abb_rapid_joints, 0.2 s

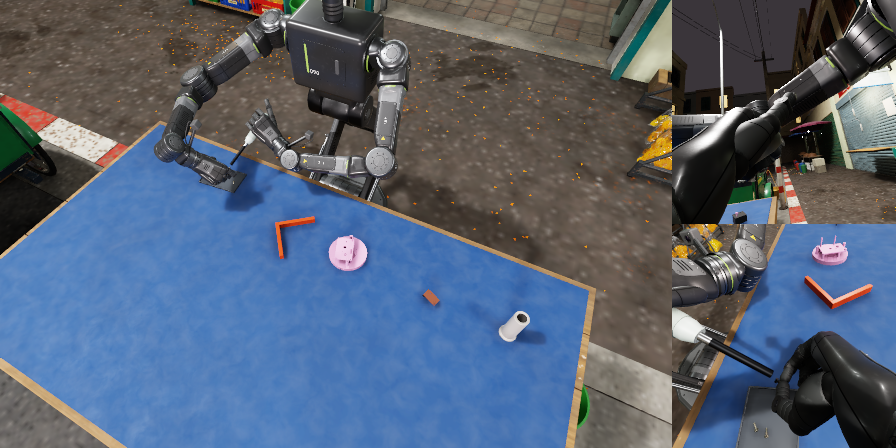R joints 72 31 -68 60 109 -99 -41, 469 -181 86, -60 -10 -80, 10 97 -20, 0, tips 19 39 106, 19 51 108, 6 45 63, -11 43 56, -22 42 51. L joints 57 18 -89 95 1 40 78, 258 -179 162, -54 -78 -30, -16 45 -88, 0, tips 67 -95 80, 22 -48 87, 5 -40 80, -11 -37 75, -29 -48 76. Torso joints 252. Base. Camera 1132 586 1065, -52 -28 -81, -46 89 -1
T_ROB_R: MoveAbsJ [72.3,31.2,-67.8,59.8,108.6,-98.7,-40.8], vmax, fine, tool0;
T_ROB_R: g_MoveTo 0.0;
T_ROB_R: Set_thumb [18.6,38.7,106.1];
T_ROB_R: Set_index [19.2,51.3,107.7];
T_ROB_R: Set_middle [6.3,45.1,62.6];
T_ROB_R: Set_ring [-10.5,43.1,56.0];
T_ROB_R: Set_little [-21.9,41.6,51.0];
T_ROB_L: MoveAbsJ [56.7,17.9,-89.0,94.5,0.9,39.8,77.6], vmax, fine, tool0;
T_ROB_L: g_MoveTo 0.0;
T_ROB_L: Set_thumb [66.8,-94.9,79.6];
T_ROB_L: Set_index [21.6,-47.8,86.8];
T_ROB_L: Set_middle [5.2,-39.5,79.8];
T_ROB_L: Set_ring [-11.0,-36.7,75.1];
T_ROB_L: Set_little [-29.0,-47.9,75.7];
Set_torso [252.0];
Set_base [0.0,0.0,0.0];

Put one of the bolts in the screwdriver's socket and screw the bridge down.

T_ROB_R: Set_thumb [19.9,43.8,103.9];
T_ROB_R: Set_index [20.1,45.8,103.8];
T_ROB_R: Set_ring [-10.7,43.4,55.9];
T_ROB_R: Set_little [-21.5,41.6,50.9];
T_ROB_L: MoveAbsJ [56.9,18.0,-89.1,94.7,0.7,39.6,77.6], vmax, fine, tool0;
T_ROB_L: Set_thumb [64.8,-95.8,80.1];
T_ROB_L: Set_index [21.7,-46.4,82.2];
T_ROB_L: Set_middle [5.1,-40.3,75.5];
T_ROB_L: Set_ring [-11.8,-37.4,71.6];
T_ROB_L: Set_little [-29.0,-47.6,74.2];
Set_base [0.1,0.0,0.0];
